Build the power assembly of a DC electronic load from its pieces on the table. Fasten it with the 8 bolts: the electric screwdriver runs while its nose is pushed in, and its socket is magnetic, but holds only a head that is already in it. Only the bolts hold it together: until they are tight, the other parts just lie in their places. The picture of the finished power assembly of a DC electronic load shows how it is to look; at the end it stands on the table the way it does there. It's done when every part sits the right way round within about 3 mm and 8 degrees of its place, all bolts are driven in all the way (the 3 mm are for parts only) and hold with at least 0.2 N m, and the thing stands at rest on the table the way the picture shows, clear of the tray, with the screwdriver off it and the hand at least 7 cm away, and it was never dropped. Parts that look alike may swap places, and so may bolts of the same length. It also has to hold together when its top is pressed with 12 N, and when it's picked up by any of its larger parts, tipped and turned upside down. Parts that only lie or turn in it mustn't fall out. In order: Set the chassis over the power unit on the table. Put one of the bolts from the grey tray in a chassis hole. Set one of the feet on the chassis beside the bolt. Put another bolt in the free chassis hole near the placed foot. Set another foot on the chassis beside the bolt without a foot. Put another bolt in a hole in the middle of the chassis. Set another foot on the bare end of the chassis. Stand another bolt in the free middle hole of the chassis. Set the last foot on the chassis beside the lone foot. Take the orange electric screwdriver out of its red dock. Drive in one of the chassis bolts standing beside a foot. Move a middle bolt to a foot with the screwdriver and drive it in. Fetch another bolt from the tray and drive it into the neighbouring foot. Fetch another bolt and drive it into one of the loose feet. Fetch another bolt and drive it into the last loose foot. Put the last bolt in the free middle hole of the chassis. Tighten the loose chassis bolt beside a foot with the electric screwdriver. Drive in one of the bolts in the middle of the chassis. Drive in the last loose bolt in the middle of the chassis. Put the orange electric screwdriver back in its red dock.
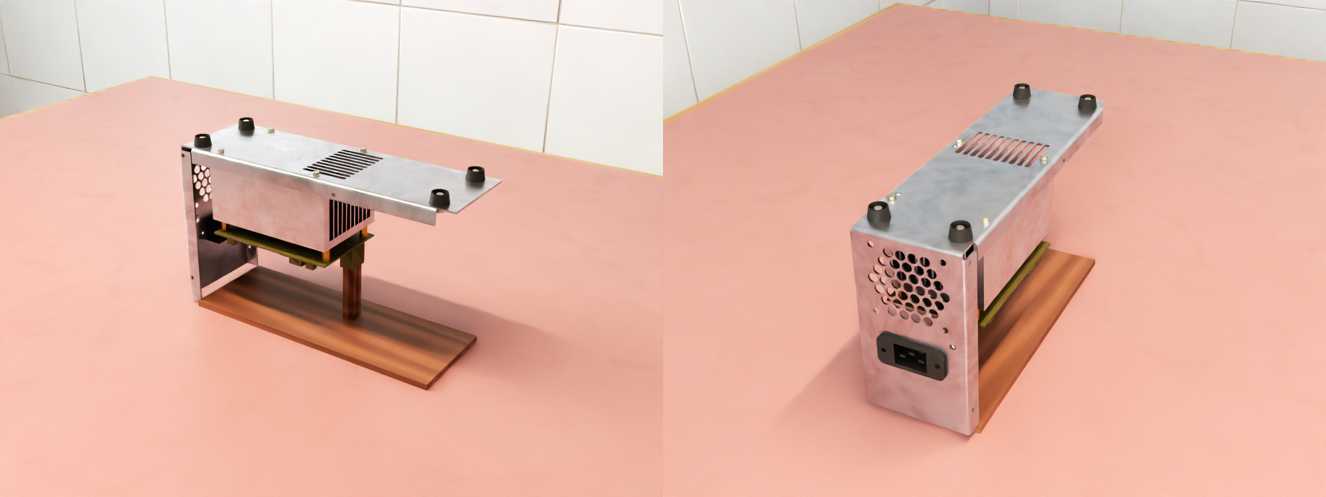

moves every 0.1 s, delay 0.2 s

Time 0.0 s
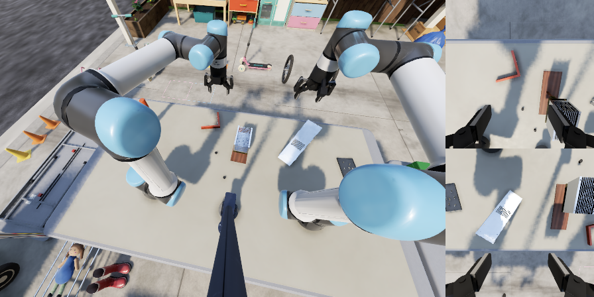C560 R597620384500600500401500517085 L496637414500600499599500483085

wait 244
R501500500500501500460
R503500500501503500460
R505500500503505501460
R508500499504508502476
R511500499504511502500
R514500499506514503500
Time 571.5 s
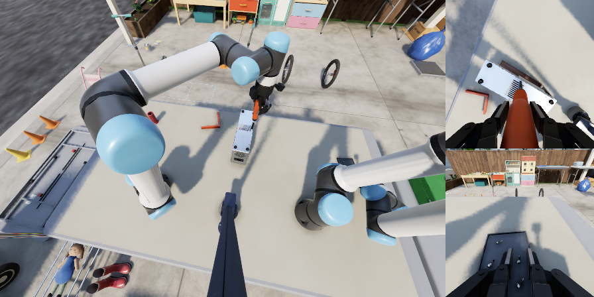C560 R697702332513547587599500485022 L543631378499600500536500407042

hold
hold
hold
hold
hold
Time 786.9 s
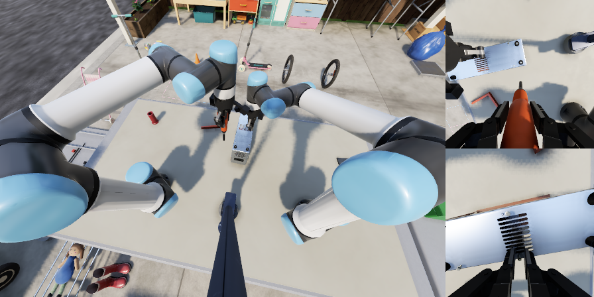C560 R541664378508600496542501591015 L503626355502600500458501409042

hold
hold
hold
hold
hold
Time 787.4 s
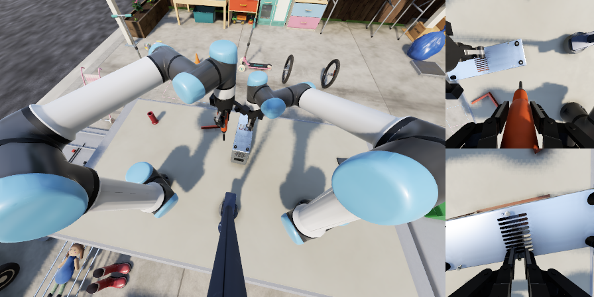C560 R541664378508600496542501591015 L503626355502600500458501409042

hold
hold
hold
hold
hold
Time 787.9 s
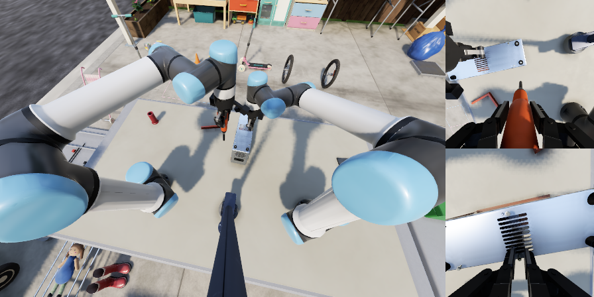C560 R541664378508600496542501591015 L503626355502600500458501409042

hold
hold
hold
hold
hold
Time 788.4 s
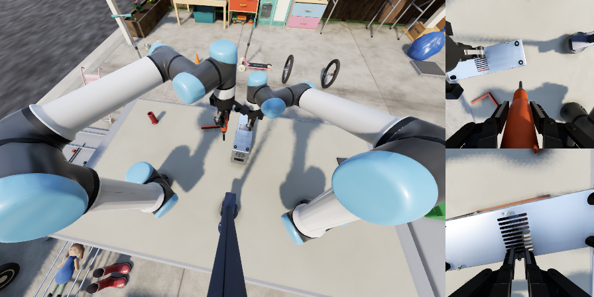C560 R541664378508600496542501591015 L503626355502600500458501409042

hold
hold
hold
R500498500 L502499501
R500492499 L507499503
R502486498500500500508 L513499506
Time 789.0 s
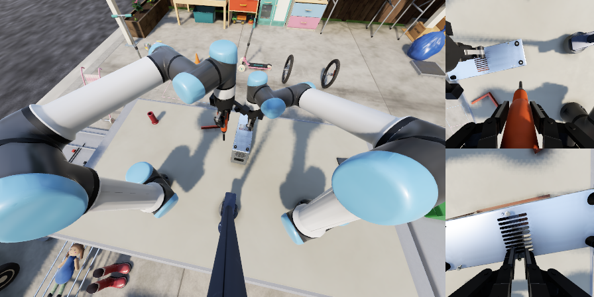C560 R541664378508600496542501591015 L503626355502600500458501409042

R510485496499498501500 L520497511
R521489493499496502500 L528496515
R534499489498494503500 L535495519
R542508487498492504500 L540495522
R547512485498491505500 L543495524500500500500
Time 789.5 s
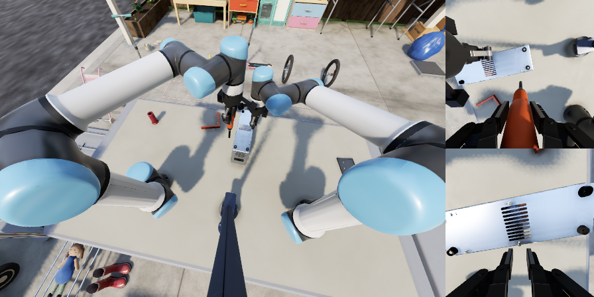C560 R547658375506600495538502593023 L514625361501600500458500409042

R549512485498490505500 L543495524
R549513485498490505500 L542495523
R550514485498490505500 L537498521
R548513485498491504500 L526506514
R548512485498491504500 L515512509
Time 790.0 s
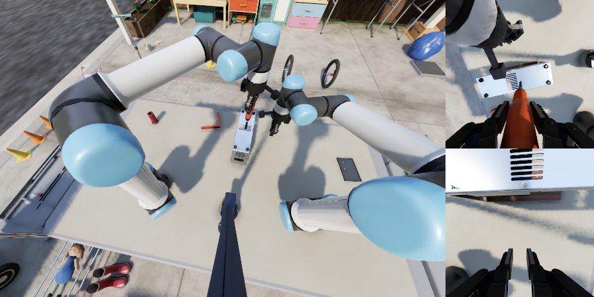C560 R571664368498600492522508597023 L535623373501600500458500409042

R549512486498490505500 L507513503
R551513485498490505500 L502511500
R551512485499491505500 L500506499
R551512485499491504500
R552512484499490504500
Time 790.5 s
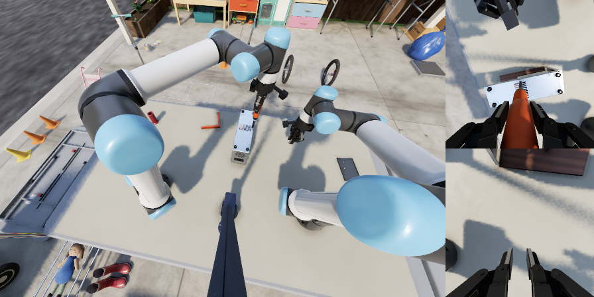C560 R597671360489599488503513599023 L543628377501600500458500409042

R551513484499490505500
R550513485499491505500
R549512485499491505500
R549512485499490505500
R551513484500490505500
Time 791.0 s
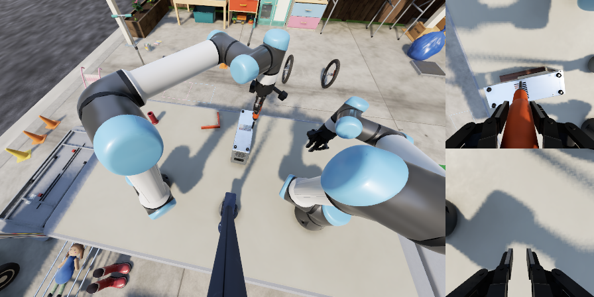C560 R625678352480597485484512598023 L543629377501600500458501409042

R552513484500491505500
R551513484500491505500
R551513484500490505500
R551513484500491506500
R550513485500491506500
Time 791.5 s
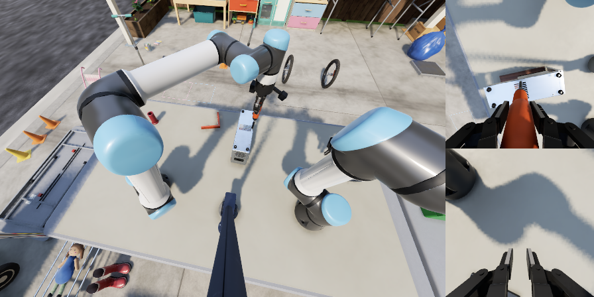C560 R652685343472594481466508594023 L543629377501600500458501409042

R548514486500491505500
R544513488501492504500
R537514489501494504500
R523518493500496502500
R511521497
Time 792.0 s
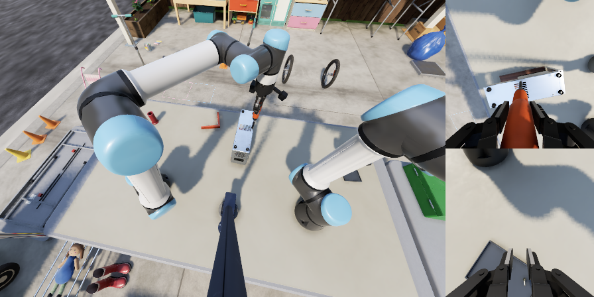C560 R677692336464591478451502587023 L543629377501600500458501409042

R503519499500499500500
R500513500
hold
hold
hold
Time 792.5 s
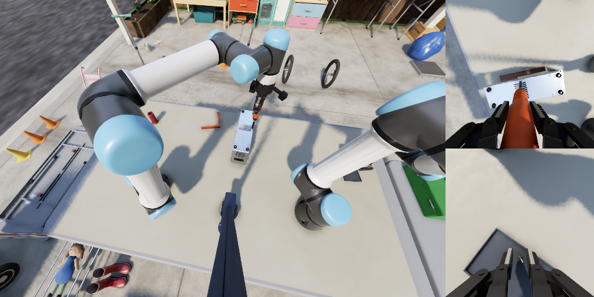C560 R684701333462590477448500585023 L543629377501600500458500409042

R500500500
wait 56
L501500500
L502502500
L502503499
L501502499
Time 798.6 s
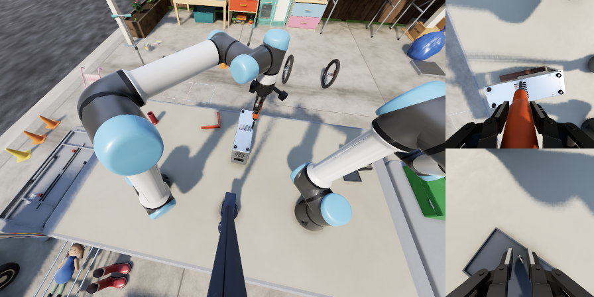C560 R684701334462590477448500585023 L543629377501600500458500409042

L500502500
L500502501
L500499500
hold
hold
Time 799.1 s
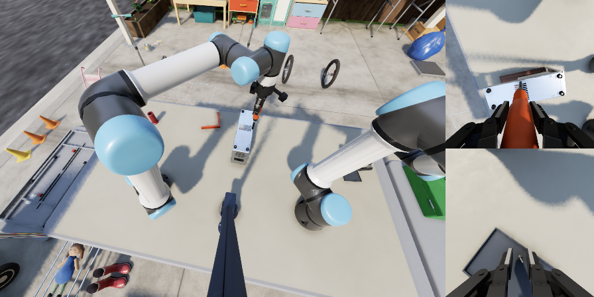C560 R684701334462590477448500585023 L543630377501600500458501409042

hold
hold
hold
hold
hold
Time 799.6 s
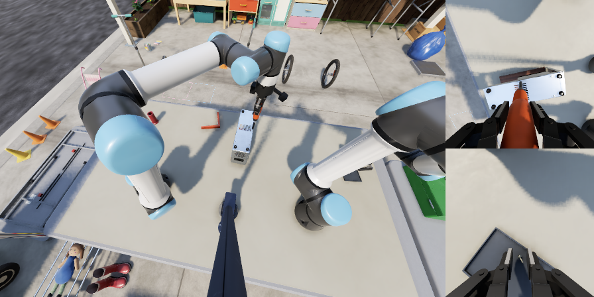C560 R684701334462590477448500585023 L543630377501600500458500409042

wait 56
L499500501
L499500502
L499500501
L499500499
L499501499
L499500499
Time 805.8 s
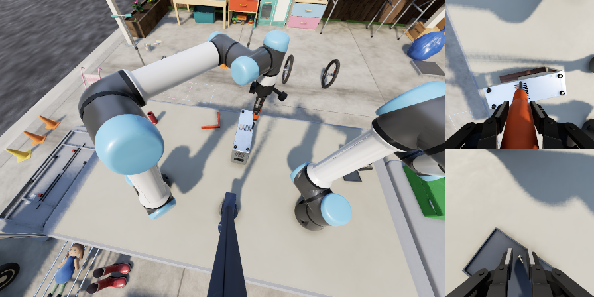C560 R684701334462590477448500585023 L543630377501600500458500409042

L498500500
L498500501
L499500502
L500500502
L501499501
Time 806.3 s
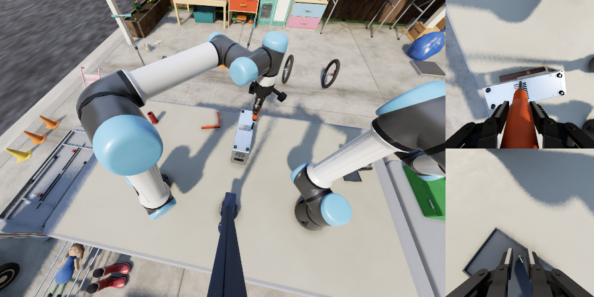C560 R684701334462590477448500585023 L542630377502600500458501409042

L502499501
L502500500
L502500499
L501500498
L500501498
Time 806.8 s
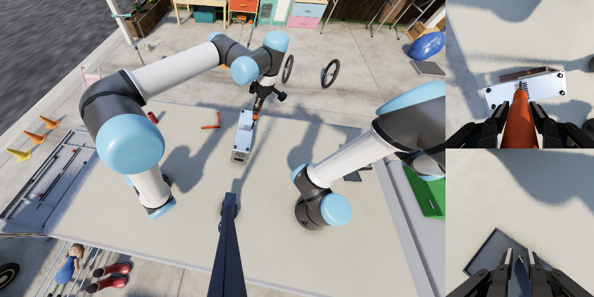C560 R684701334462590477448500585023 L543631378501600499458500409042

L499500498
L498500499
L499500500
L500500501
hold
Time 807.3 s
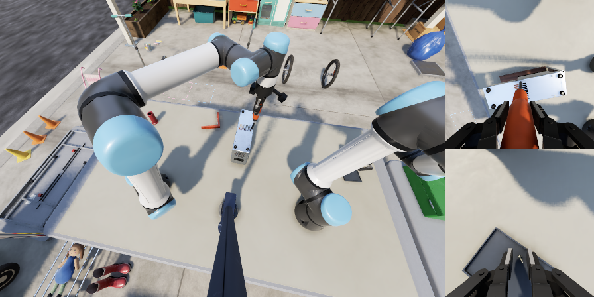C560 R684701334462590477448500585023 L543631377501600501458501409042

hold
hold
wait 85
L500499500
L500495500
L499489501
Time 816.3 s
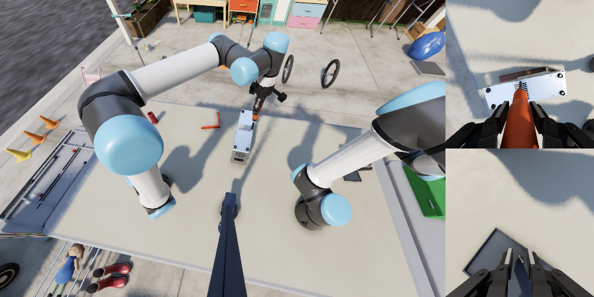C560 R684701334462590477448500585023 L543631377501600500458501409042

L497483506
L496482513
L494485524
L491489533
L489490540
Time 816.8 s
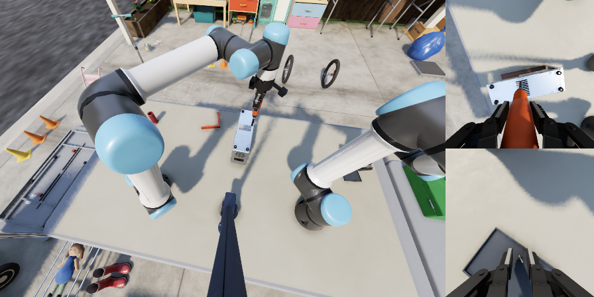C560 R684701334462590477448500585023 L542625380501600500458501409042

L488490543
L489490541
L490494536
L493502525
L496512514
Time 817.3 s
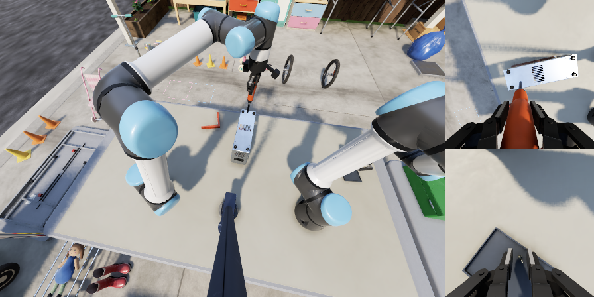C560 R684701334462590477448500585023 L536619401501600499458500409042

L499513506
L500510502
L501505500
hold
hold
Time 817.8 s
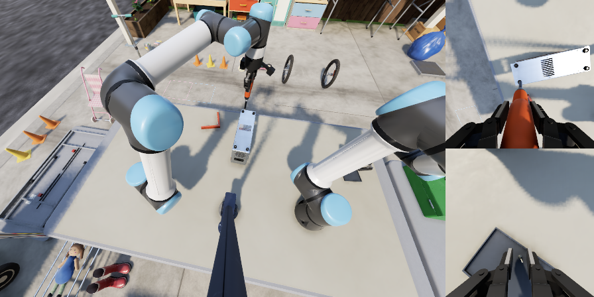C560 R684701334462590477448500585023 L534624408501600500458500409042

hold
hold
hold
hold
hold
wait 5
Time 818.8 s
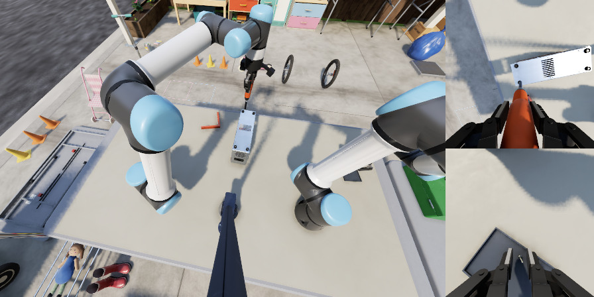C560 R684701334462590477448500585023 L534624408501600500458500409042

hold
hold
hold
hold
hold
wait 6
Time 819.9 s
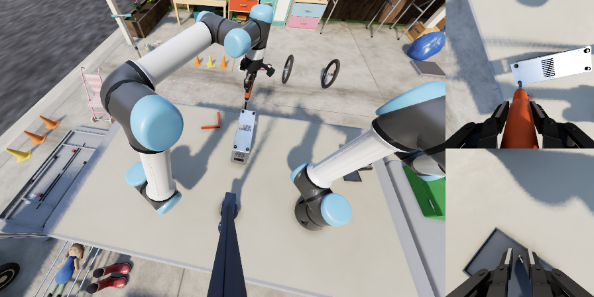C560 R684701334462590477448500585023 L534624408501600500458500409042

hold
hold
hold
hold
hold
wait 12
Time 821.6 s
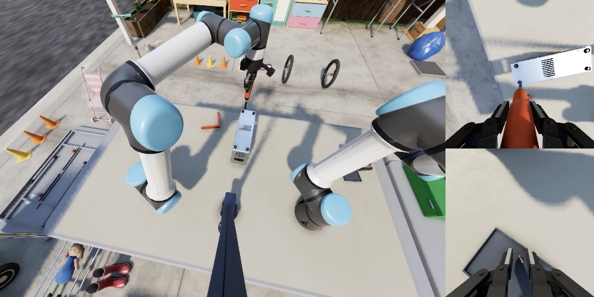C560 R684701334462590477448500585023 L534624408501600500458500409042

hold
hold
hold
hold
hold
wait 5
